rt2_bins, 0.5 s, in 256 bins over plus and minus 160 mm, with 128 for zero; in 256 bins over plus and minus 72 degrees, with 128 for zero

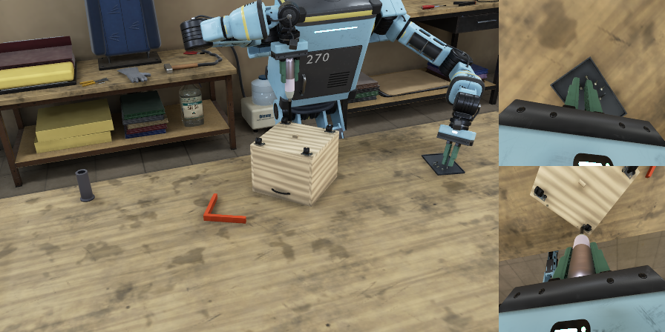R 347 -257 1098, 1 0 -100, 3 -100 0, 32. L 564 246 791, 19 -33 -93, -86 -51 0, 11. Base. Camera 1840 -810 1622, -85 23 -47, 28 96 -5

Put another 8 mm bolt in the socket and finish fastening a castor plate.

0 128 128 130 128 128 128 255 128 128 128 128 128 128 229 128 128 128
